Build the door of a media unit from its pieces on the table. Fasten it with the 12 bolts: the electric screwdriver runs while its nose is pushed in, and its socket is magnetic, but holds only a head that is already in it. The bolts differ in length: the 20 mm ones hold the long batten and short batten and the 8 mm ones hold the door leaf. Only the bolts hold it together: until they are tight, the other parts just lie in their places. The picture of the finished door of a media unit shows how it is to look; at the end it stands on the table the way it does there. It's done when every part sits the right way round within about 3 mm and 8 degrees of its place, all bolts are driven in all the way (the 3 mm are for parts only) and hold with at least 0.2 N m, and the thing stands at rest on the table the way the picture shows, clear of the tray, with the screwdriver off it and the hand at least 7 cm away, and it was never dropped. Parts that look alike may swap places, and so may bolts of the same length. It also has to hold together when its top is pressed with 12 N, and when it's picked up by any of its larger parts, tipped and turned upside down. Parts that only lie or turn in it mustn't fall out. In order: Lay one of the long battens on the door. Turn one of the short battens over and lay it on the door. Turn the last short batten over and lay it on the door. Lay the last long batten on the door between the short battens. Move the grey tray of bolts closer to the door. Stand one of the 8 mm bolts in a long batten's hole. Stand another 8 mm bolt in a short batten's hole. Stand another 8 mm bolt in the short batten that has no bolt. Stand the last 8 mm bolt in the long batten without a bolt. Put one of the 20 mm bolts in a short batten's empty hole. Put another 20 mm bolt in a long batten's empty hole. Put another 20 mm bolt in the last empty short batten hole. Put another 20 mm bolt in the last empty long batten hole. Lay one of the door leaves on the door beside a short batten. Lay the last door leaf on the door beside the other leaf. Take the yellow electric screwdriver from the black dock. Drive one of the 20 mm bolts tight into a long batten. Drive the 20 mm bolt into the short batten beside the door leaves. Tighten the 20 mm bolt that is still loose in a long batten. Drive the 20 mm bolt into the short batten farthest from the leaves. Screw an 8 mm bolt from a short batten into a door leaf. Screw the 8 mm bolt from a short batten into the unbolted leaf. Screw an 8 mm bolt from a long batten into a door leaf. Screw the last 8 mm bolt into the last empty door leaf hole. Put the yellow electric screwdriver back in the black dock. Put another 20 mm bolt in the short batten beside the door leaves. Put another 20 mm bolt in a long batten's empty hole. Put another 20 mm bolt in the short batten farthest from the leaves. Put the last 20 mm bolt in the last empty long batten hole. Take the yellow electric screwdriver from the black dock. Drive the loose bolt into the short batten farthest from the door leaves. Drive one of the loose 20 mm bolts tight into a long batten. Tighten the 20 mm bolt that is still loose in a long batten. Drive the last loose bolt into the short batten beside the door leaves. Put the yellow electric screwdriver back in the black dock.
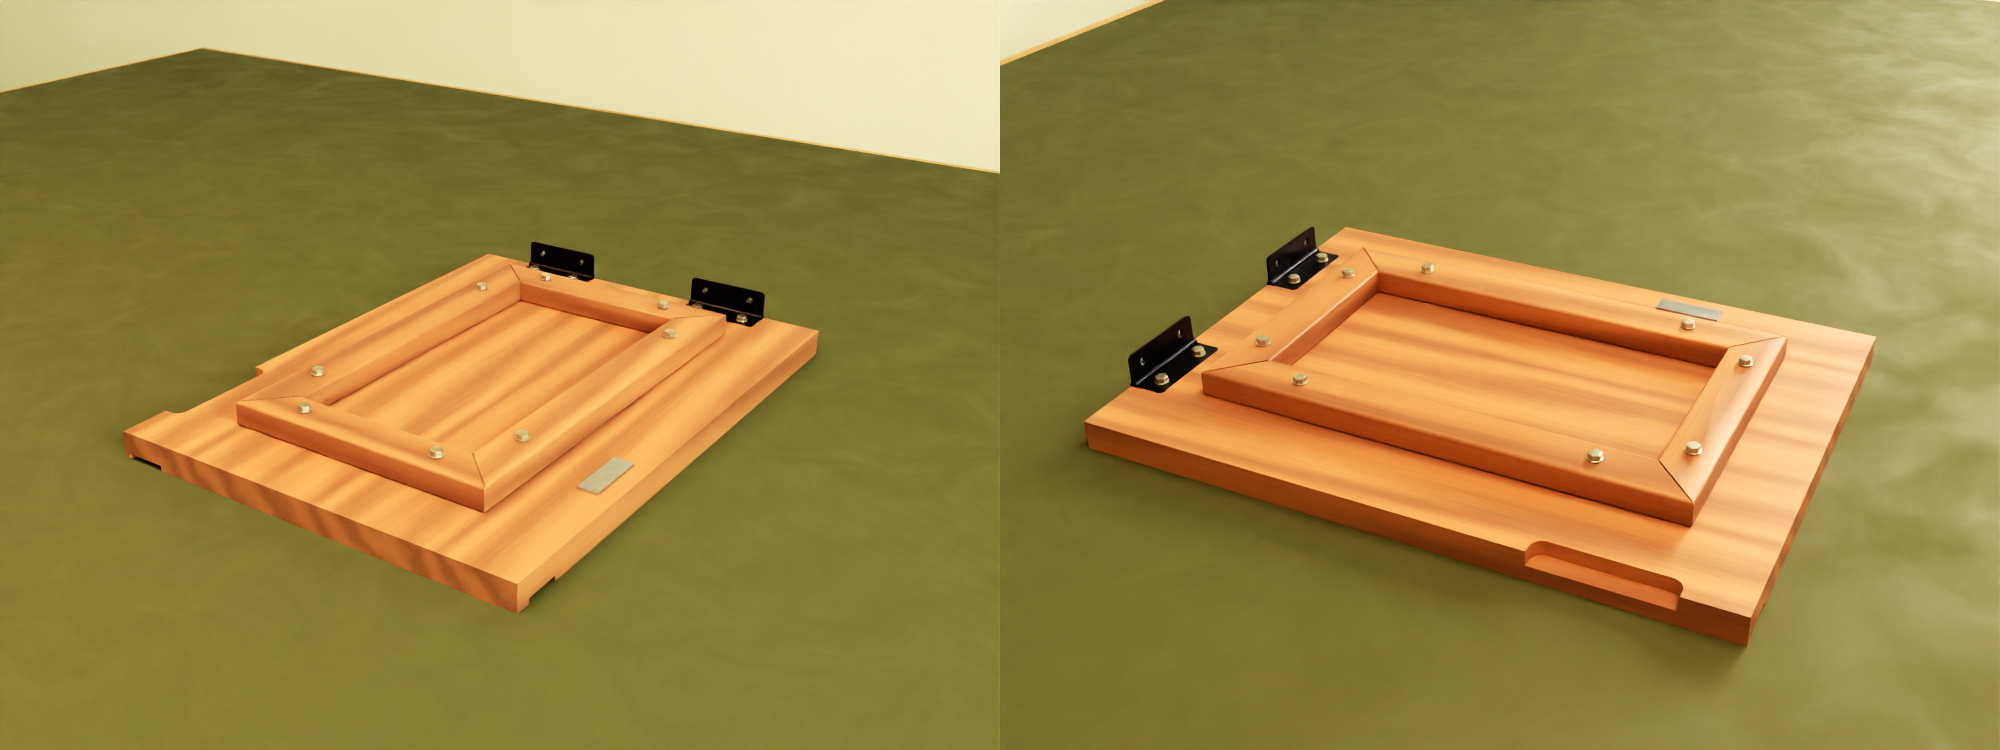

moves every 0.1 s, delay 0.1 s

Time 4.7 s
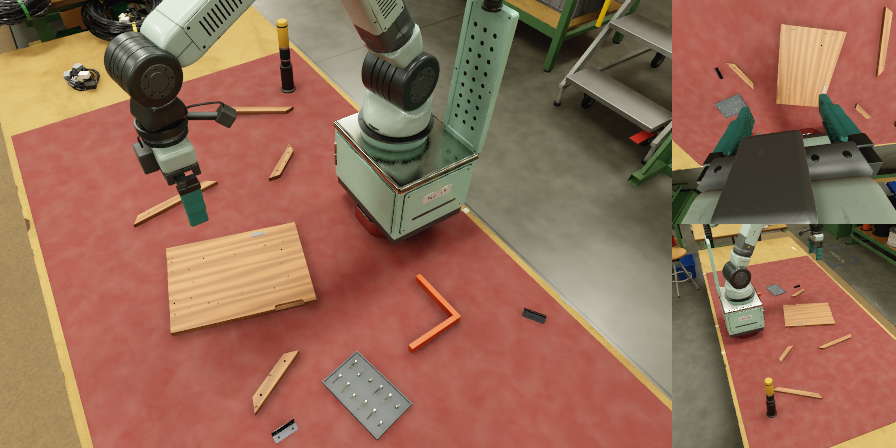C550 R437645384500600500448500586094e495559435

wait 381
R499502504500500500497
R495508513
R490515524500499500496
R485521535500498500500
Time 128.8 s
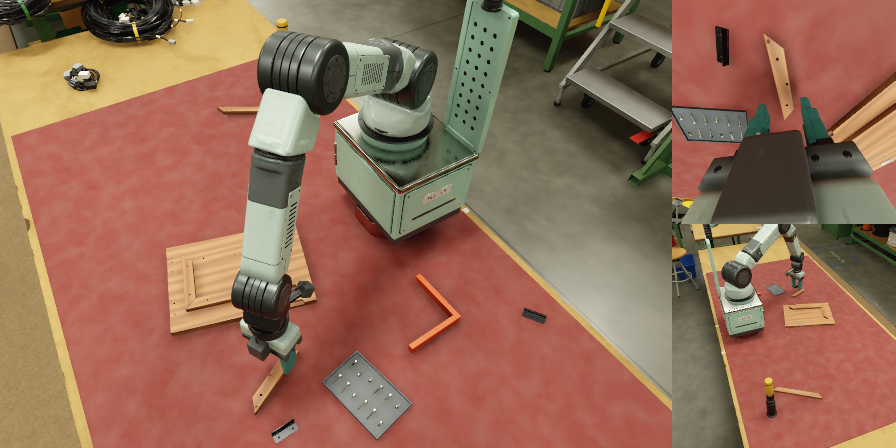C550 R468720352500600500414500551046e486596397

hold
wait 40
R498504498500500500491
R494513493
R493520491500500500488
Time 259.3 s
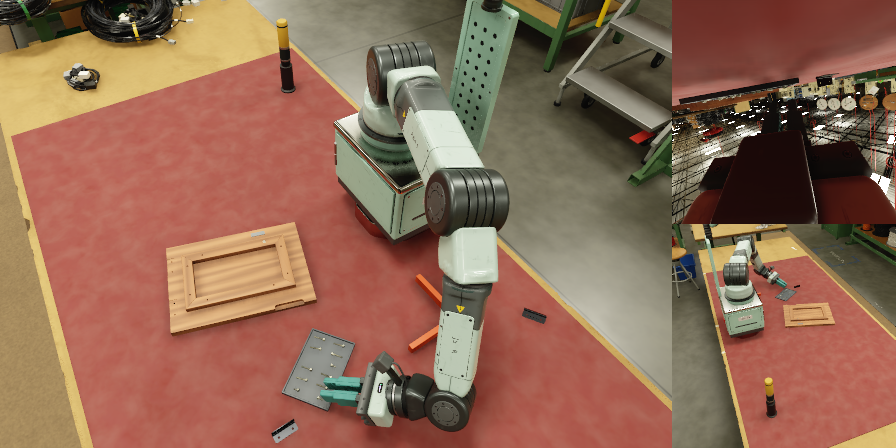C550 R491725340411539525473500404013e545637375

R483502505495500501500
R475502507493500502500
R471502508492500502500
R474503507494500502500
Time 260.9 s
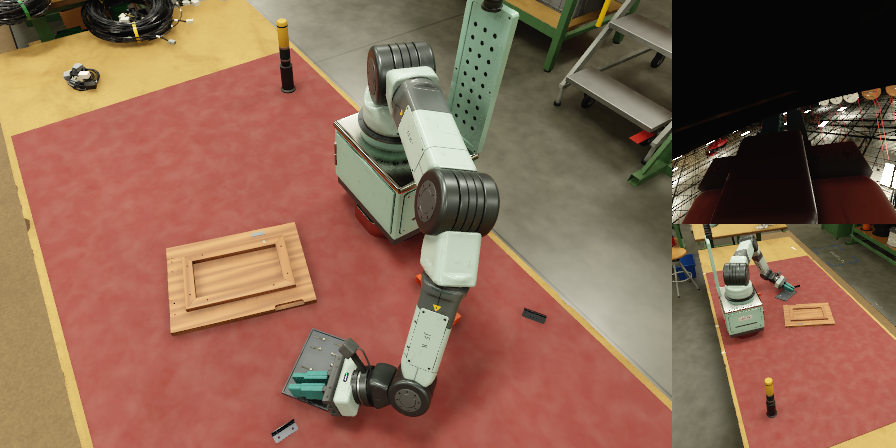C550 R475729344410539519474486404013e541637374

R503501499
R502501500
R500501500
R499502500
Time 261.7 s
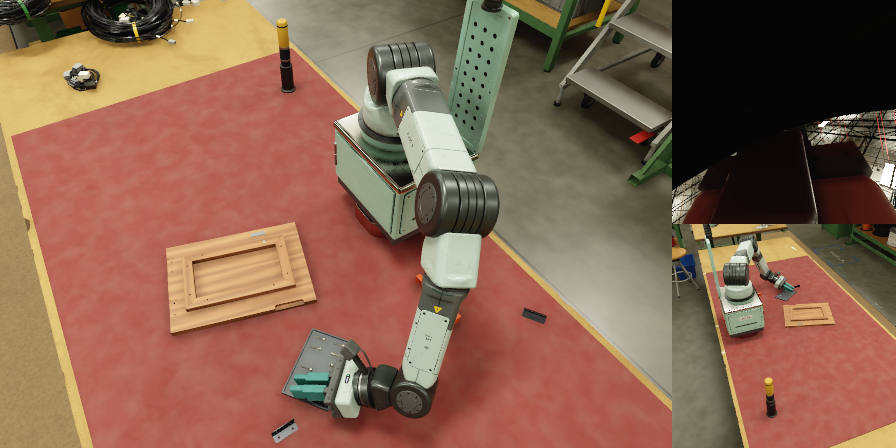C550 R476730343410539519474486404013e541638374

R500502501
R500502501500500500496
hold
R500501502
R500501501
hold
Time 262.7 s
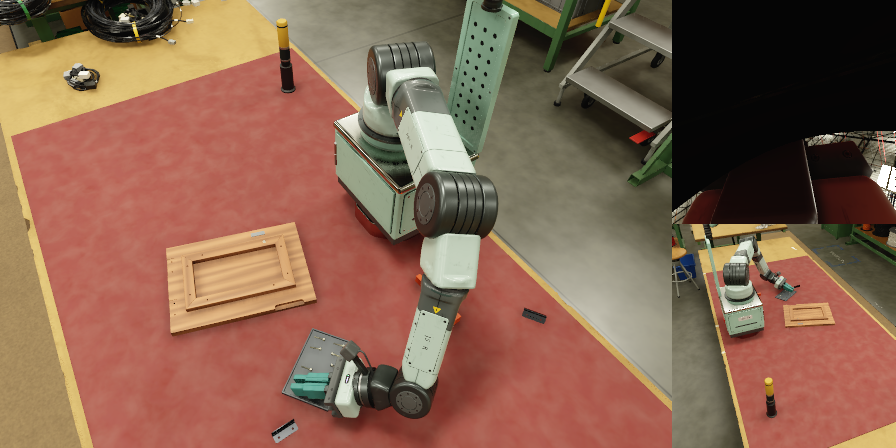C550 R476730344410539521474492404008e539639374

R499501499507500498500
hold
hold
R500501499500500499492
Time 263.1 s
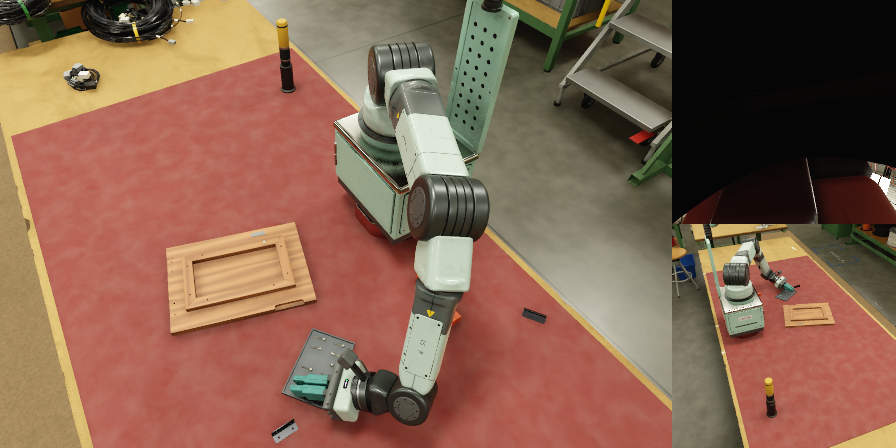C550 R476731344411539524474500404008e538640374

hold
hold
hold
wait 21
R501496500
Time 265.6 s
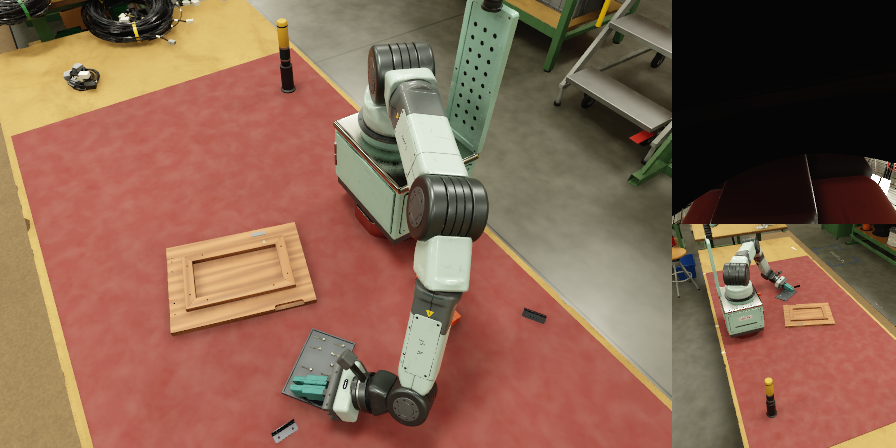C550 R476731344411539525474500404006e538640374

R501485499
R500475500
R500471505499501498500
R499474514498503495500
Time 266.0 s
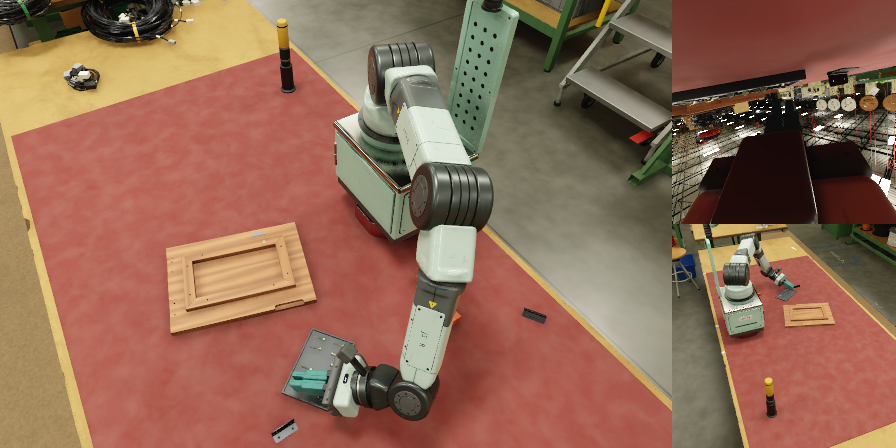C550 R476722345412540524474500404006e538630375

R496480525497505490500
R494486536496507486500
R493491544494508483500
R493494548492509481500
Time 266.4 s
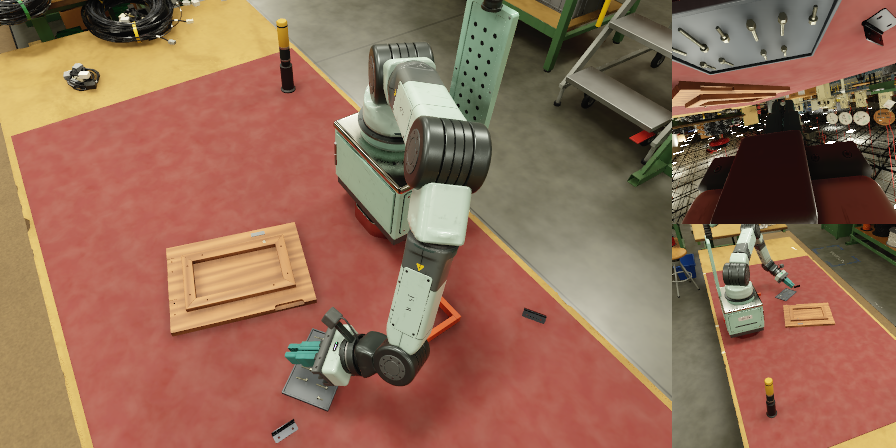C550 R474716358423557528466500406006e532610378

R494494549492510480500
R495494549491510480500
R496497549491509481500
R495500549490509481500
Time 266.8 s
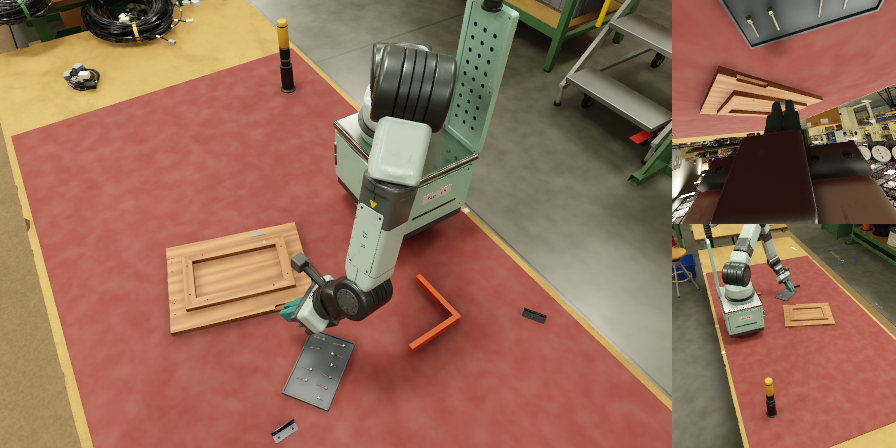C550 R472714376443577528455499411006e521595385

R493503548490509481500
R492505548489509482500
R493507548488509483500
R495509549487510483500
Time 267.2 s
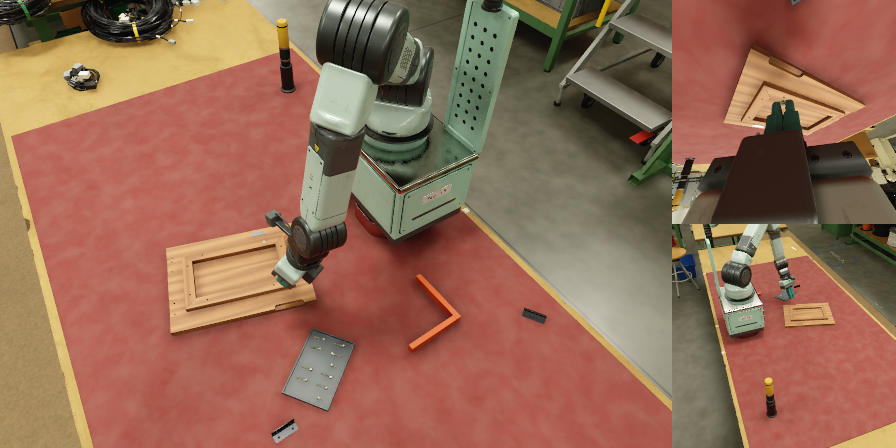C550 R468716399472594519442499418006e502582399

R497511548487510483500
R497511545487509484500
R496510542487508485500
R496510535489507488500
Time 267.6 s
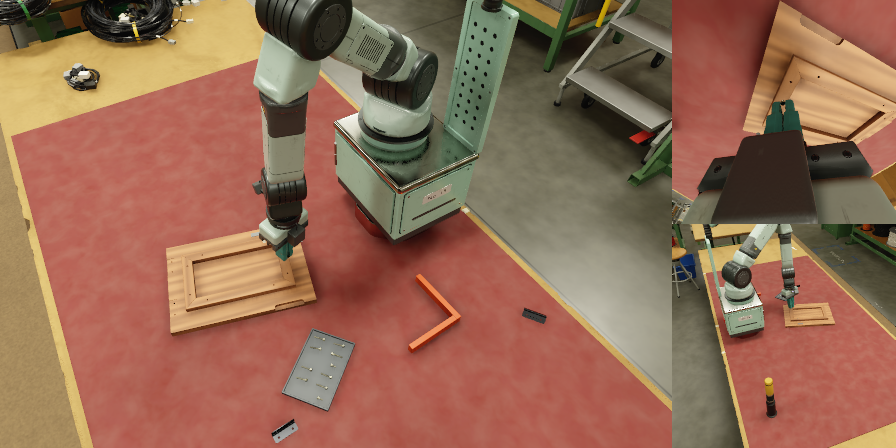C550 R467720418496600503432499427006e480581414

R497511520493504493500
R498511508497502497500e482510509
hold
R499502501500500500500
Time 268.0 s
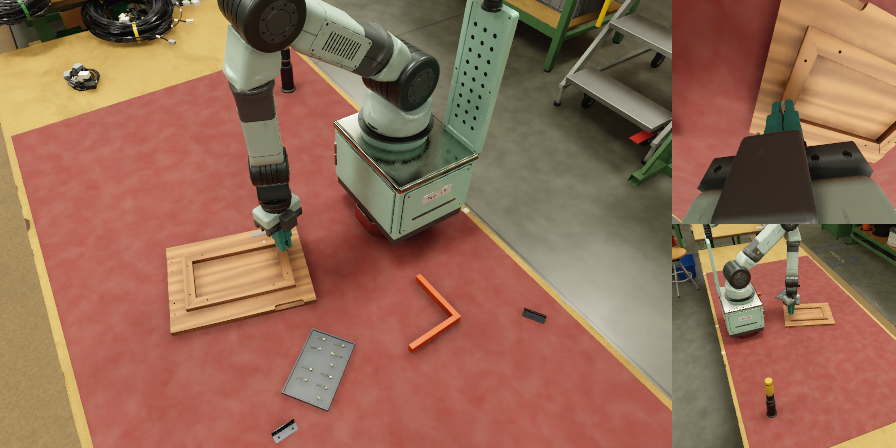C550 R466724424503600496429500430006e470584421

R500500500
hold
hold
hold
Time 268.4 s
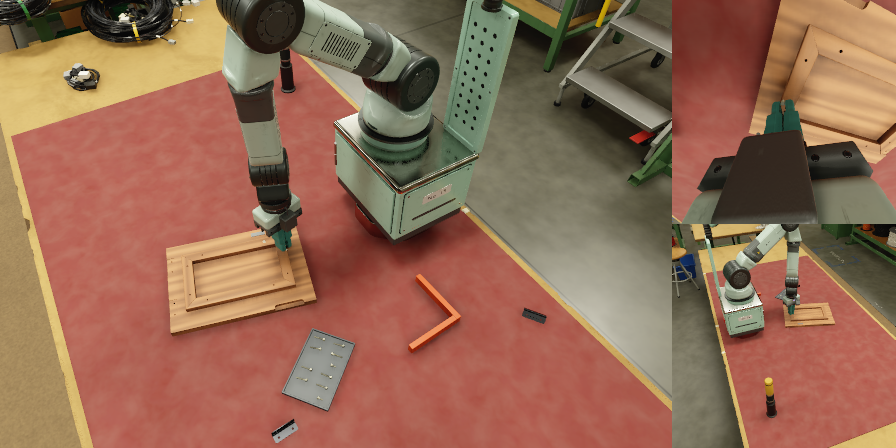C550 R466724424503600496429499429006e470584421

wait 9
R498500503
R495501508
R492502512
R491502512
R493502509
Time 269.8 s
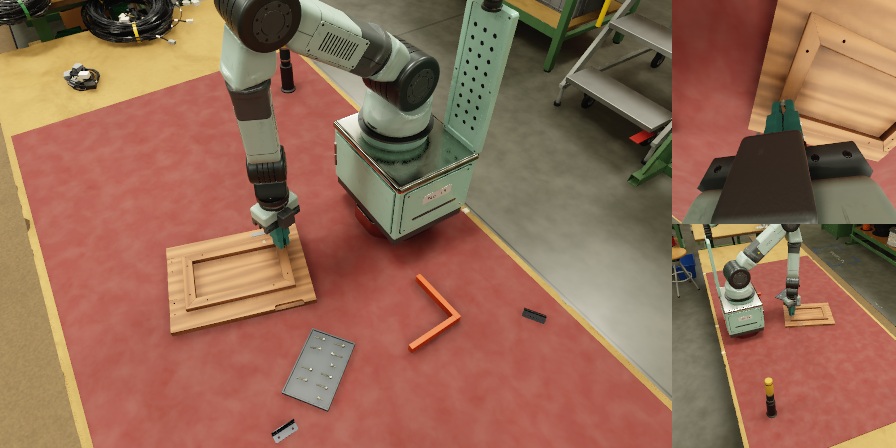C550 R463725427503600496429499429006e467585424

hold
hold
hold
hold
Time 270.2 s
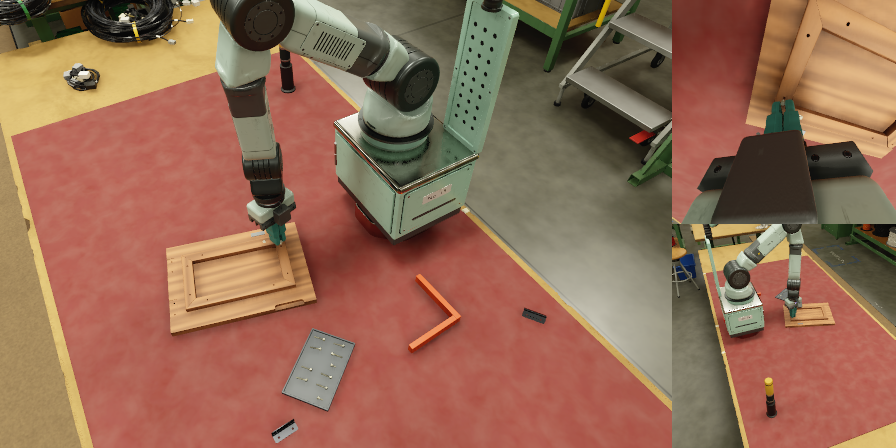C550 R462725429503600496429499429006e467585425

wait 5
R499501499
R499501498
R499501499
R500501500
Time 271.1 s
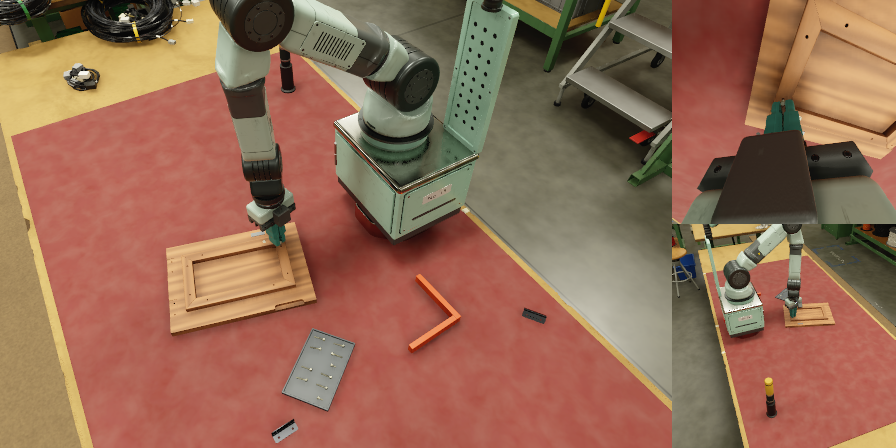C550 R462725428503600496429499429006e466585425

R500502500
hold
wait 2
R500501500
hold
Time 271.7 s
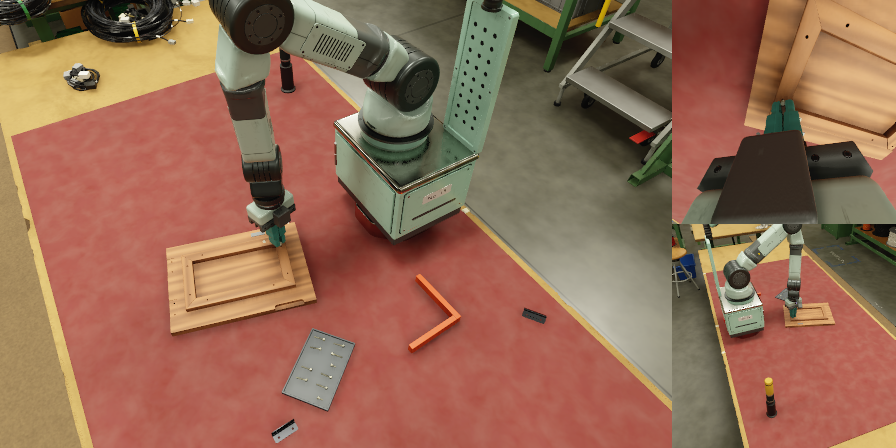C550 R462726428503600496429499429006e466586424

hold
hold
R500501500
hold
hold
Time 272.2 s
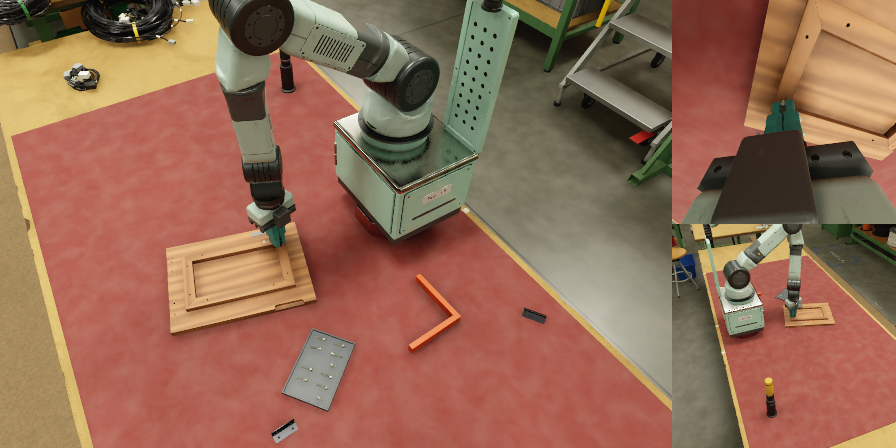C550 R462726428503600496429499429006e466586423

hold
R500501500
R500502500
hold
R500501500
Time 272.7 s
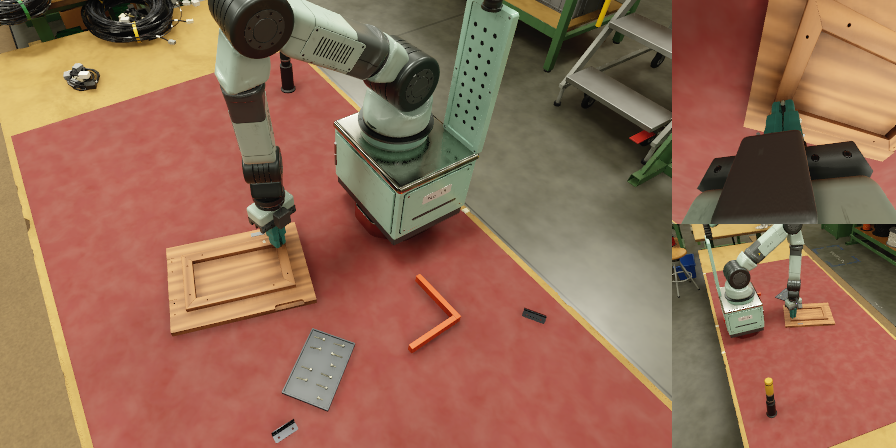C550 R462727428503600496429499429006e466587423

R500501500
hold
R500501500
R500502500
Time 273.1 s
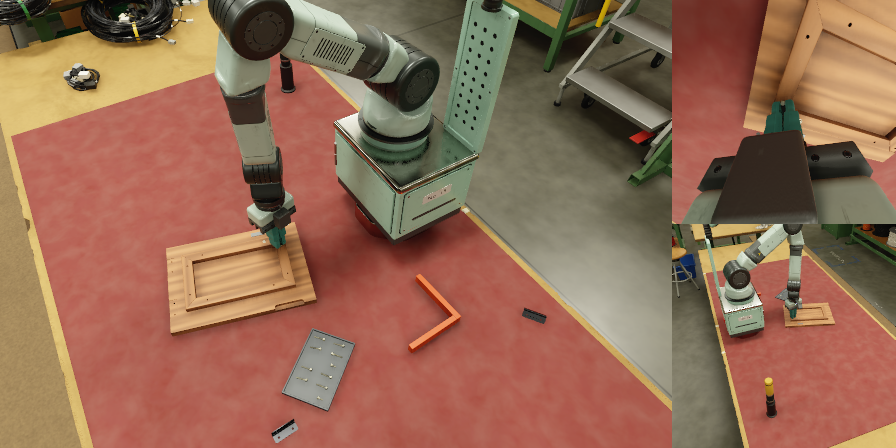C550 R462727428503600496429499429006e466588422

hold
R500501500
R500501500
hold
R500501500
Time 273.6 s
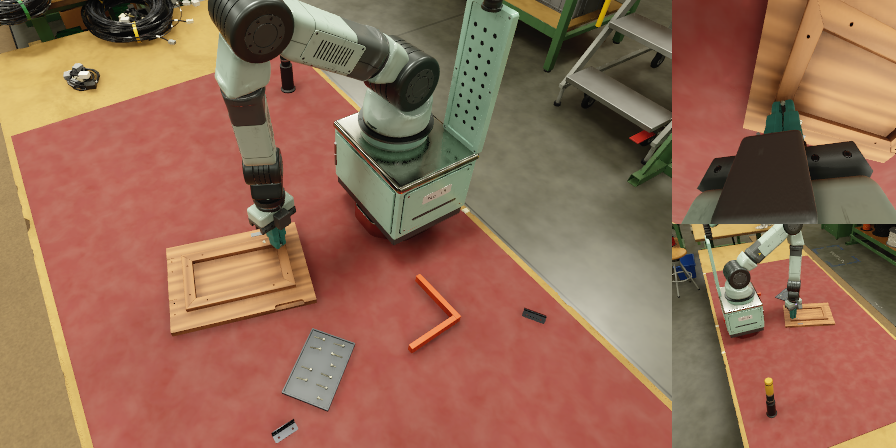C550 R462728428503600496429500429006e466588421

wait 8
R500502500
hold
hold
Re490500515
Re490500515
Re495501507
hold
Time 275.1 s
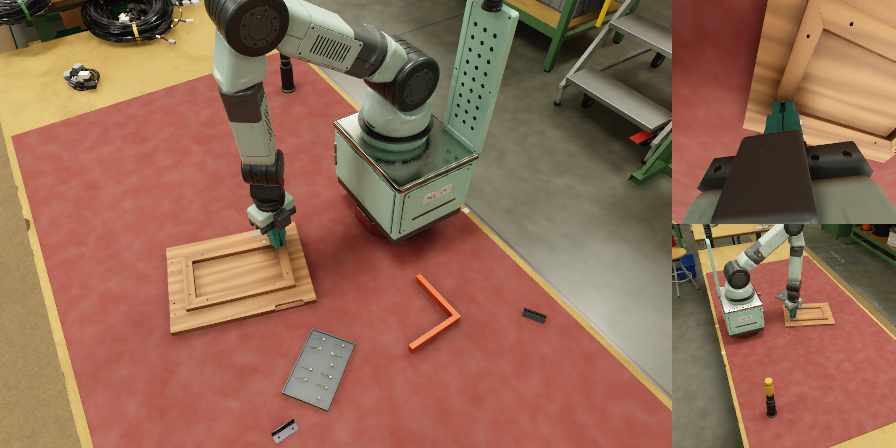C550 R462728428503600497429500430006e464588425

hold
hold
hold
hold
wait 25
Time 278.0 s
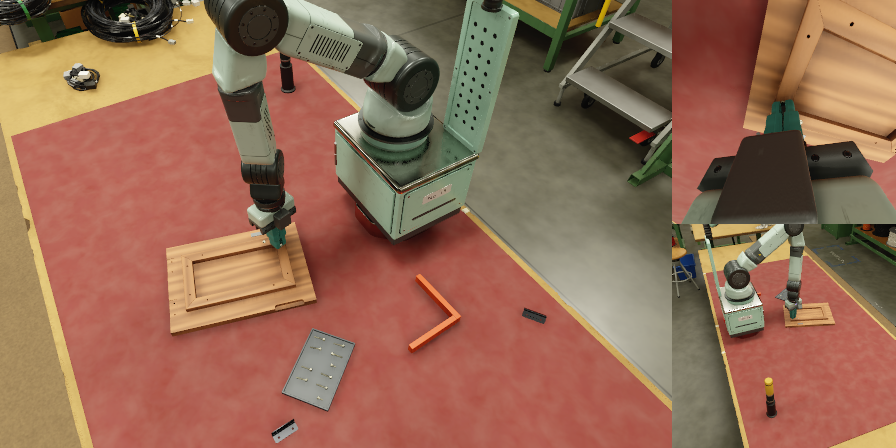C550 R462728428503600496429500429006e464588425

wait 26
R499501500
R499500500
R499498500
hold
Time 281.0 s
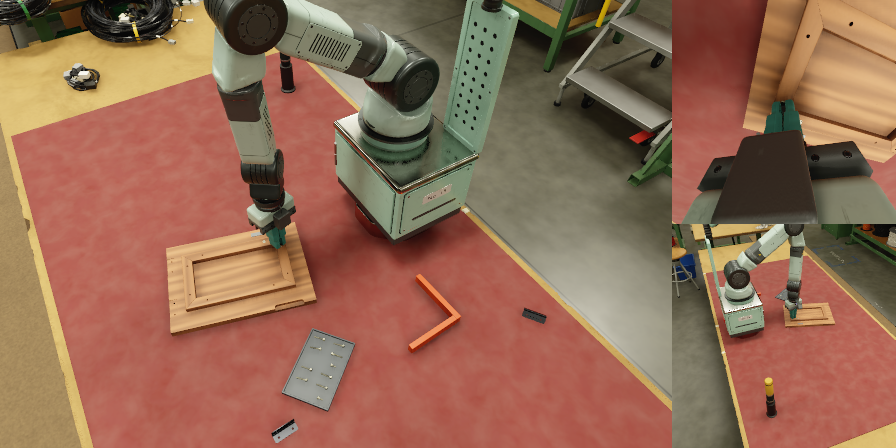C550 R462728428503600496429500429006e464588426

R500499500500500500514
R500500500500500500508
hold
hold
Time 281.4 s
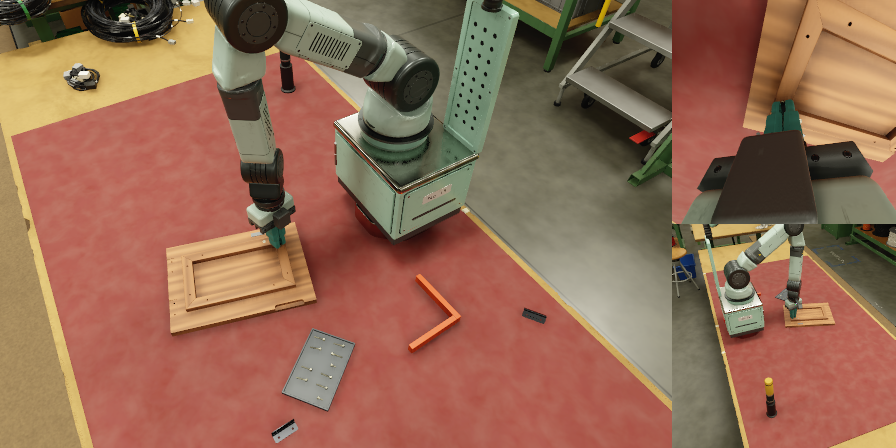C550 R462727428503600496429499429006e464587426

hold
hold
R500498499500501500500
R501494497501503501500
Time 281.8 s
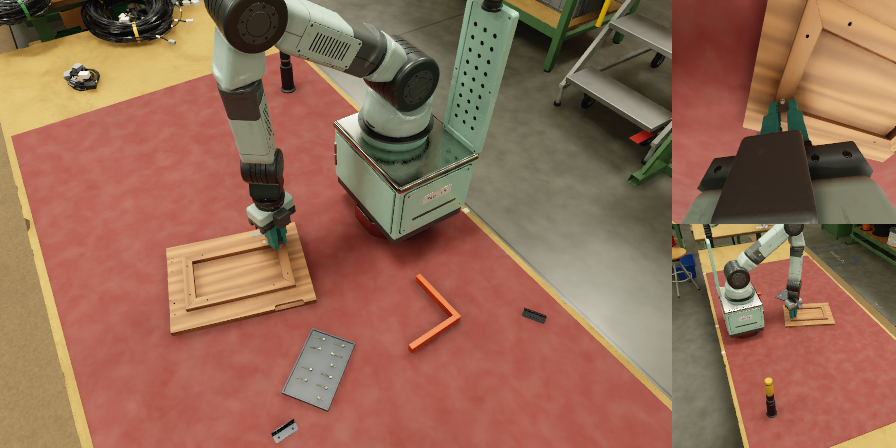C550 R462727428503600496429499430014e464587426

R502490493503509502500
R502491486507519505500
R502492480511528507500
R503493477514532507500
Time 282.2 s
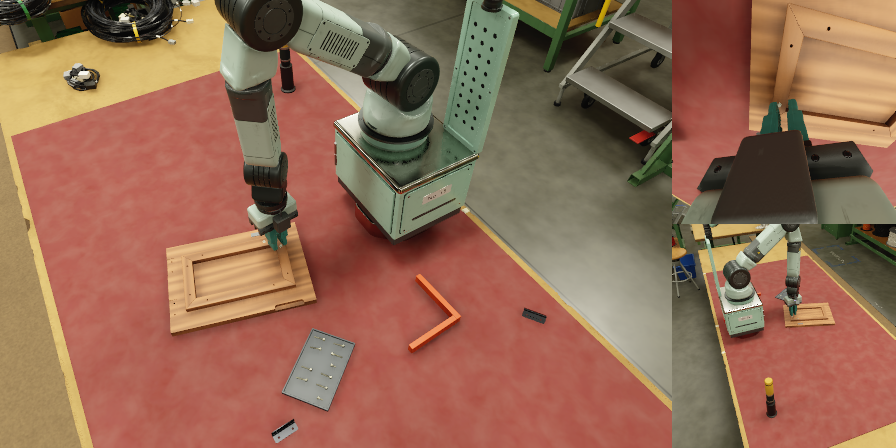C550 R462723423497600505414500449014e473584418

R504493476515534506500
R505494475515533504500e515504481
R507494474515533502500
R508495474515533500500
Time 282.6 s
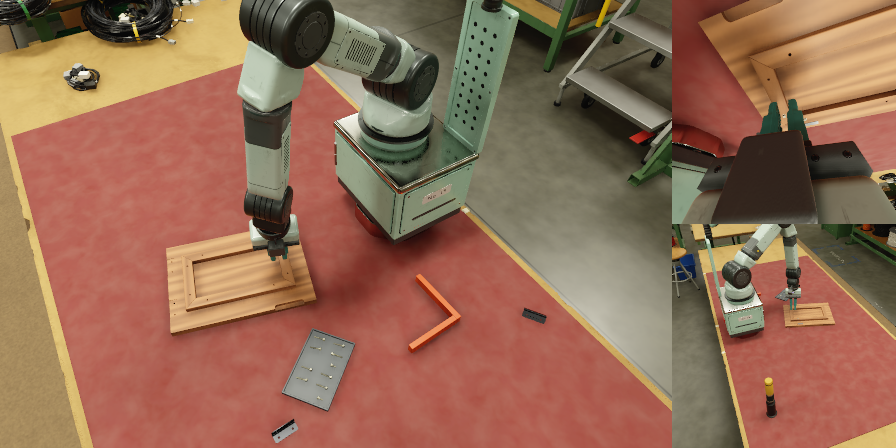C550 R464721413499596528400500496014e481585409

R510496473516534498500
R511496473515533496500
R511496472515533494500
R510497472514533492500
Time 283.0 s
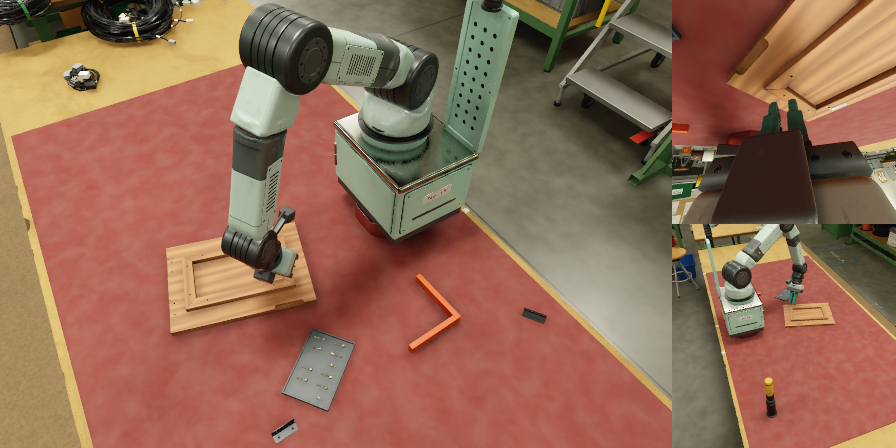C550 R469719401521587544409500542014e479594403

R510497471513534491500
R511498471511534490500
R511499470510533488500
R511500467509534486500
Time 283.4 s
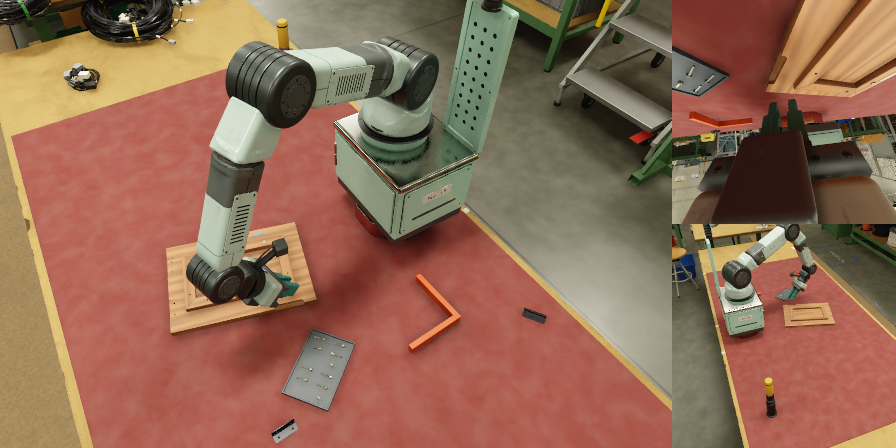C550 R474718389554574540440500580014e471607401

R510500466507534486500
R509501466505534486500
R508502465503534485500
R507503464501533485500
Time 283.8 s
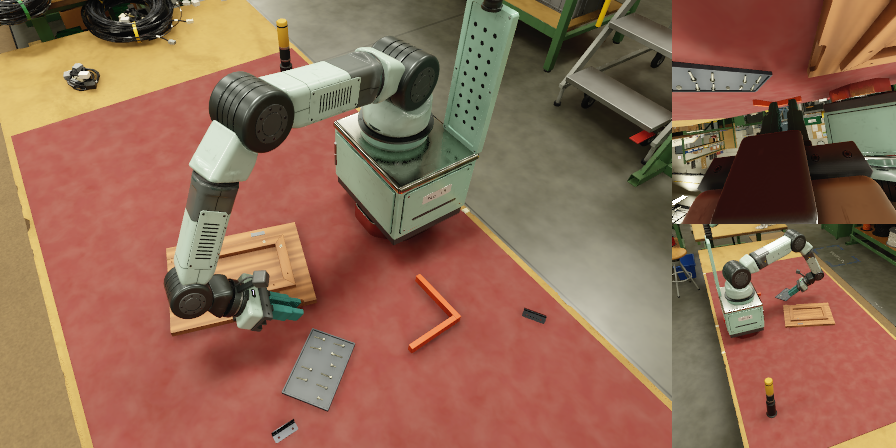C550 R477718376578560517479500598014e465616403

R506504464499533485503
R504509469498529487500
R502514477498522490496
R502518487499513495500
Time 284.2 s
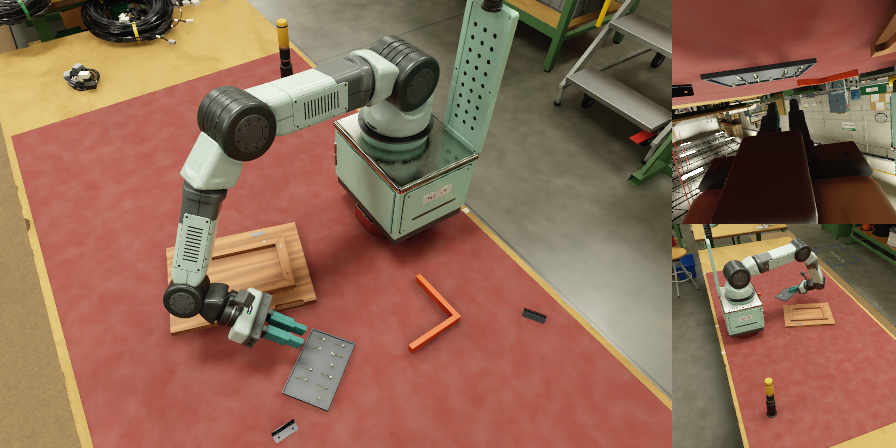C550 R480721361588541477525500597013e455629411

R502518495499506498500
R501512500
R500504501
hold
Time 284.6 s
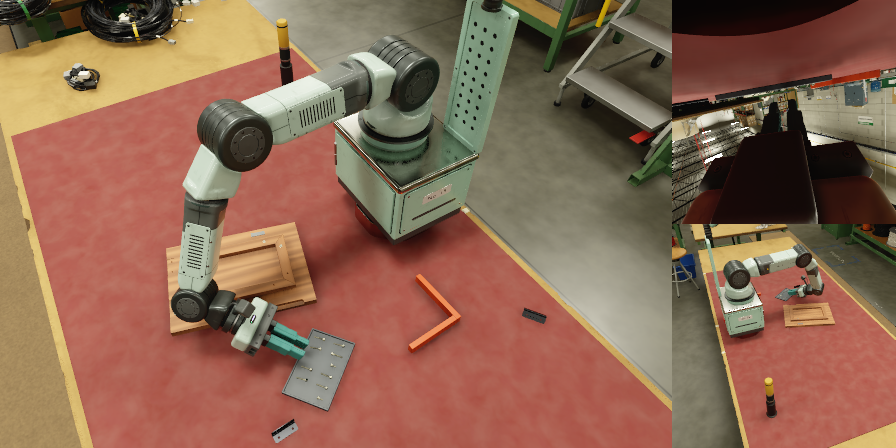C550 R480726360588539472530501595013e454634411

hold
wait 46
R504500498
R514501495500499500500
R523501492
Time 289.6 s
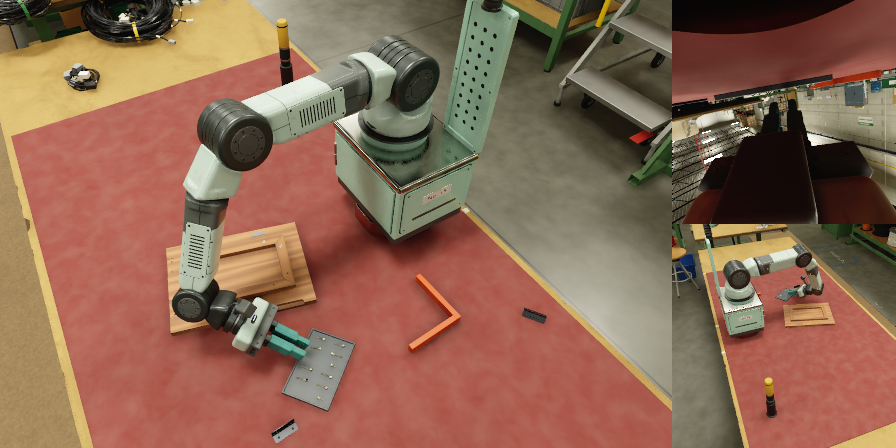C550 R481726360588539472530501595013e454634411

R529502490500498500500
R527503490
R521504492500499500500
R514506496
